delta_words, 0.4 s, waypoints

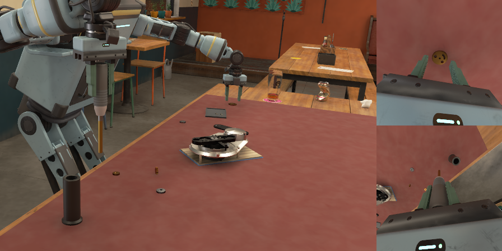R -189 227 999, 0 100 1, -75 1 -66, 31. L 258 499 2182, 0 100 -1, 99 0 16, 54. Base. Camera 532, 2 29 96, 100 -6 0

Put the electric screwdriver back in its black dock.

R left 53 down 12 near 63 tipaway 0 close 31 L right 0 B500500500
